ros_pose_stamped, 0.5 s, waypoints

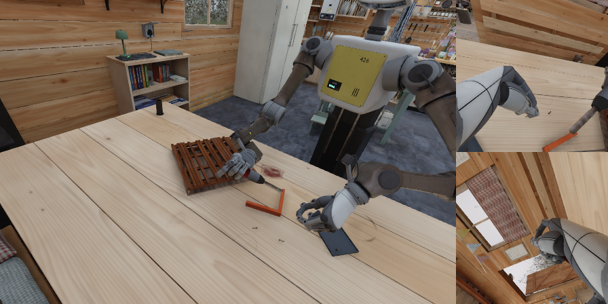R 795 132 272, 26 57 78, 89 17 -43, 0, tips 25 82 120, 25 84 100, 6 44 76, -12 36 69. L 685 291 135, 31 -65 -69, -84 -53 13, 0, tips 19 -45 123, 20 -55 123, 7 -47 75, -11 -44 67. Base. Camera 1104 475 605, -50 -65 -57, -83 55 9
right_pose: {position: {x: 0.7952, y: 0.1316, z: 0.2717}, orientation: {x: -0.327, y: -0.067, z: -0.554, w: 0.763}}
right_gripper: {position: 0.0000}
right_thumb: {thumb_x: 0.0250, thumb_y: 0.0823, thumb_z: 0.1203}
right_index: {index_x: 0.0251, index_y: 0.0840, index_z: 0.1002}
right_middle: {middle_x: 0.0059, middle_y: 0.0438, middle_z: 0.0756}
right_ring: {ring_x: -0.0118, ring_y: 0.0364, ring_z: 0.0692}
left_pose: {position: {x: 0.6852, y: 0.2914, z: 0.1349}, orientation: {x: 0.819, y: -0.419, z: 0.310, w: 0.240}}
left_gripper: {position: 0.0000}
left_thumb: {thumb_x: 0.0187, thumb_y: -0.0453, thumb_z: 0.1229}
left_index: {index_x: 0.0198, index_y: -0.0548, index_z: 0.1233}
left_middle: {middle_x: 0.0074, middle_y: -0.0474, middle_z: 0.0748}
left_ring: {ring_x: -0.0106, ring_y: -0.0442, ring_z: 0.0670}
base: {forward: 0.0000, left: 0.0000, turn_left: 0.000}

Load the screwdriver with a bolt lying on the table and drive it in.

right_pose: {position: {x: 0.7935, y: 0.1327, z: 0.2717}, orientation: {x: -0.327, y: -0.069, z: -0.555, w: 0.762}}
right_gripper: {position: 0.0012}
right_thumb: {thumb_x: 0.0282, thumb_y: 0.0961, thumb_z: 0.1089}
right_index: {index_x: 0.0248, index_y: 0.0782, index_z: 0.0989}
right_middle: {middle_x: 0.0059, middle_y: 0.0450, middle_z: 0.0719}
right_ring: {ring_x: -0.0128, ring_y: 0.0391, ring_z: 0.0654}
left_pose: {position: {x: 0.6863, y: 0.2930, z: 0.1349}, orientation: {x: 0.819, y: -0.419, z: 0.310, w: 0.240}}
left_thumb: {thumb_x: 0.0184, thumb_y: -0.0496, thumb_z: 0.1208}
left_index: {index_x: 0.0203, index_y: -0.0519, index_z: 0.1220}
left_middle: {middle_x: 0.0073, middle_y: -0.0476, middle_z: 0.0751}
left_ring: {ring_x: -0.0106, ring_y: -0.0442, ring_z: 0.0671}
base: {forward: -0.0002, left: 0.0000, turn_left: 0.001}
